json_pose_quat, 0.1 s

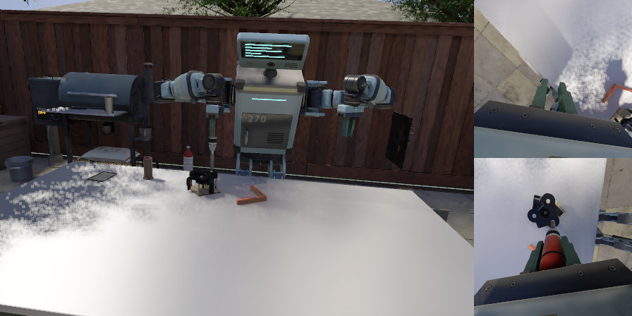R 467 -252 252, 0 0 -100, -100 -1 0, 34. L 423 323 271, 0 0 -100, 52 -86 0, 22. Base. Camera 1757 -139 522, -96 0 -28, -2 100 5
{"right": {"position": [0.467, -0.252, 0.252], "rotation": [0.000, -0.711, 0.703, 0.003], "gripper": 0.034}, "left": {"position": [0.423, 0.323, 0.271], "rotation": [0.001, -0.963, -0.268, 0.001], "gripper": 0.022}, "base": [0.000, 0.000, 0.000]}

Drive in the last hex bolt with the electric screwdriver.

{"right": {"position": [0.466, -0.251, 0.251], "gripper": 0.001}, "left": {"position": [0.422, 0.323, 0.271]}}
